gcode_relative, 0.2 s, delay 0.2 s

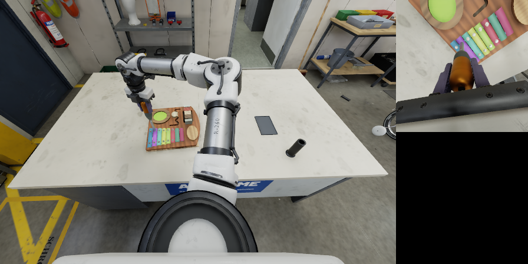R 760 246 199, 1 -1 -100, -34 -94 0, 34. Base. Head 0 52. Camera 245 0 683, 62 0 -79, 0 -100 0

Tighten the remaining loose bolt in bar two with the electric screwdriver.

G91 G1 X0.0 Y0.0 Z-1.8 A0.0 B0.0 C0.0 S0.0
